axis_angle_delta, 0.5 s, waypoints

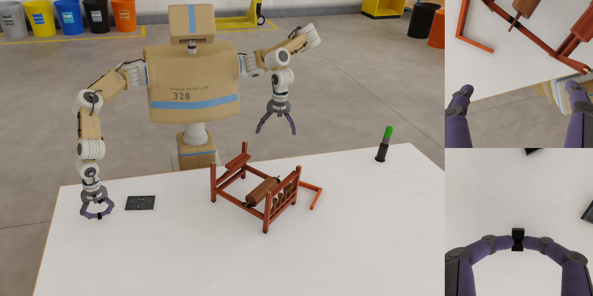R 483 -437 26, 0 0 -100, -20 98 0, 10, tips 0 -15 130, 0 12 131. L 362 289 247, 0 0 -100, -25 -97 0, 126, tips 0 74 146, 0 -74 147. Base. Camera 1525 -185 1006, -81 17 -56, 21 98 1

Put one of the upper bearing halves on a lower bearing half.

right position: -0.3 3.6 3.4; rotation: 0.85 0.03 -0.53 9.1; gripper: 0.0; thumb: 0.0 1.0 -0.6; index: 0.0 -1.6 -0.9
left position: 0.7 -1.5 1.4; rotation: -0.94 -0.01 -0.33 10.1; gripper: 9.8; thumb: 0.0 -1.7 -0.1; index: 0.0 2.0 0.0
